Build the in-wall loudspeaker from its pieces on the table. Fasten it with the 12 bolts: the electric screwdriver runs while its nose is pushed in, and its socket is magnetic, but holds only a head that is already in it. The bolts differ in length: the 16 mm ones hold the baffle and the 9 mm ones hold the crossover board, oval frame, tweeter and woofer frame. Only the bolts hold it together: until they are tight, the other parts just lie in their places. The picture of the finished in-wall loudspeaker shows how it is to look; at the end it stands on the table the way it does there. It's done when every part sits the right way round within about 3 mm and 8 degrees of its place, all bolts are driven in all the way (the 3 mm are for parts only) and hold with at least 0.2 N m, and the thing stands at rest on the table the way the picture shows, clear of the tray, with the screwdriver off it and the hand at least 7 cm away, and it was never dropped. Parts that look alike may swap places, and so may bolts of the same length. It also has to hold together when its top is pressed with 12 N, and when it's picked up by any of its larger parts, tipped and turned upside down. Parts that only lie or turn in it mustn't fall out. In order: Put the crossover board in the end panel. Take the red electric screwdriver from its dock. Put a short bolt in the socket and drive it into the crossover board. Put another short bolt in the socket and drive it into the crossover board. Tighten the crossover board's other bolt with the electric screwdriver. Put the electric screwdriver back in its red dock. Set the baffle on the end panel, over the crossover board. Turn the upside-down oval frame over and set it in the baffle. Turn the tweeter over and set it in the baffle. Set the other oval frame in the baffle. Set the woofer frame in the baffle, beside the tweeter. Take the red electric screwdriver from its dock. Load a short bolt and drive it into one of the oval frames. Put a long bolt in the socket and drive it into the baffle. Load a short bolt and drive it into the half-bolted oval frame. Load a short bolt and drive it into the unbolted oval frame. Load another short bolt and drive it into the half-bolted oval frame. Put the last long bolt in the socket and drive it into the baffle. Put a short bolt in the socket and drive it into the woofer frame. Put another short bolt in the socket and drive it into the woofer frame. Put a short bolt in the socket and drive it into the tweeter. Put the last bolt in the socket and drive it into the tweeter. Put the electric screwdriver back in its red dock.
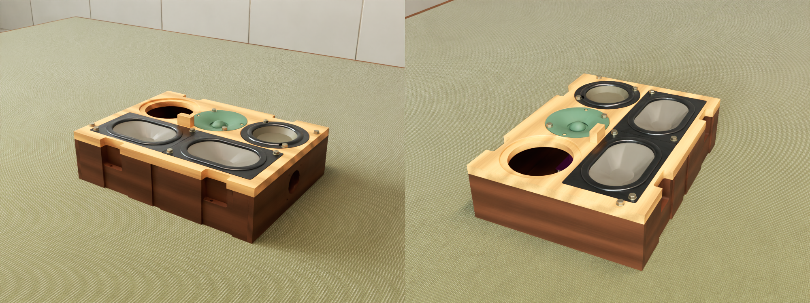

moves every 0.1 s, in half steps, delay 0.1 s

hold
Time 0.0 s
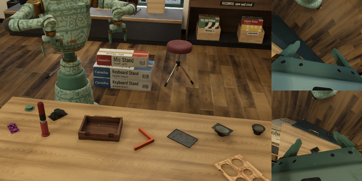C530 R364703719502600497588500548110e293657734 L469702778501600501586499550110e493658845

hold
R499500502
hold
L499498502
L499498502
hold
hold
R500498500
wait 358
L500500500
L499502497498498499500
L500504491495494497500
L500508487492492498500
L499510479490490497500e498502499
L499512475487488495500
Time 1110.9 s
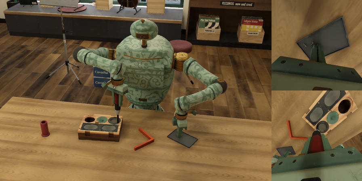C530 R476727600500600501420500560032e422672646 L565771586500600499515499401002e623713628

hold
hold
hold
hold
hold
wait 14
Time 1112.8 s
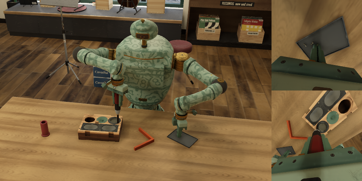C530 R476727600501600501420500560032e422672646 L565771586500600498515498401002e623713628

hold
hold
hold
hold
hold
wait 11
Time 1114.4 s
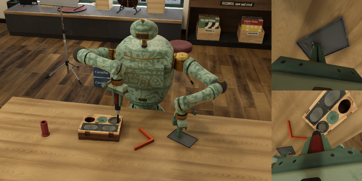C530 R476727600501600501420500560032e422672646 L565771586500600498515498401002e623713628

hold
hold
hold
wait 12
R499506502 L498496499
R499504502 L498488499500502500500
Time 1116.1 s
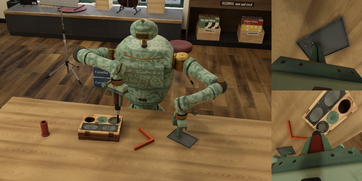C530 R476727600501600501420500560032e422672646 L565771585500600498515498401002e623713628

R499498502 L495478502501508503500
R500490500 L489472503501516507500
R505482503500498500500 L478474509502536517500
R513474505500496500500 L466480514502558526500
R526464507498490499500 L456484520499574533500e511500510
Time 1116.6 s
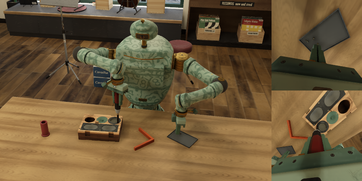C530 R476724600500600502420499559032e423670647 L560766587489599501490500401002e624711629

R537466508498486499500 L451486522493582539500
R546470508500482500500 L447486520487584543500
R554472510500478500500 L448488518483584545500
R558472510500476500500 L448486518476582546500
R559470512500474500500 L447486520471580548500
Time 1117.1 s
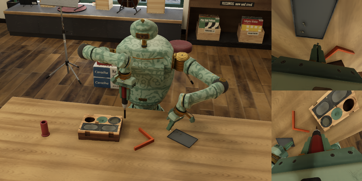C530 R487717601500600501412500547032e430666646 L547763591461591509433478429002e626713631

R559472512500474500500 L449486521466576548500
R559472512498476499500 L450486519461574550500
R557474511498476499500 L450484519456570551500
R554476512500478500500 L450484519452566554500
R545484509500482500500 L450484519448562554500
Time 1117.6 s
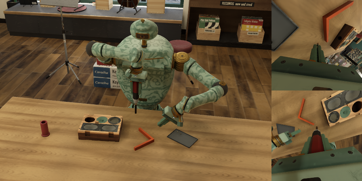C530 R502711603500600501403500526032e442662644 L533758596433572517426432497002e626720633

R535490507500486500500 L450484519444556557500
R521498504 L450482519439552557500
R513502502500496500500 L451482520437546557500
R504506500 L452482518432540557500
R499506502 L453480516432536557500
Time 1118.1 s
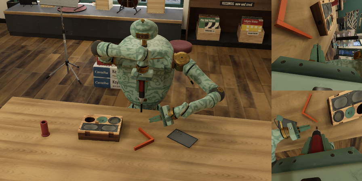C530 R509710604500600502401499517032e449661643 L520753602413544524479425562002e624731636

R498504504 L458480517439528549500
L468480515449518541500
L481482511468510526500
L490484506484506514500
L496490503
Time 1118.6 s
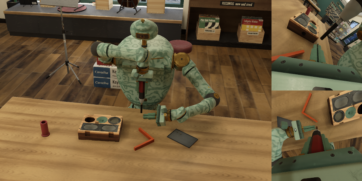C530 R509711604500600502401499517032e449662643 L513748605406522526515457589002e619742638

L499494502
hold
hold
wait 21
R501498503500500500504
R506500501500478500500
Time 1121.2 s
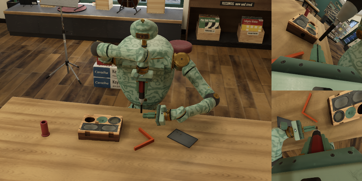C530 R509711604500600502401499517032e449662643 L513748605406521527516459590002e619742638

R516502499501444498500
R516506499499418497500
R509508500498410499500
R502504501500462500500
R499500502500544500500 L499496502
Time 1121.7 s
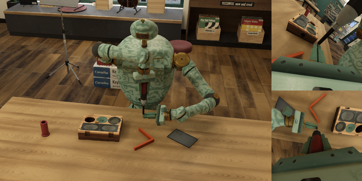C530 R511713603500600501406500467032e451663642 L513748605406521527516458590002e619742638

R499500502500600500500 L500494500499500502500
R497500501500618500500
R500500500500622500500 L499496502496500503500
R500500500500622500500 L500496500492500503500
R500500500500590500500 L500498500485500503500
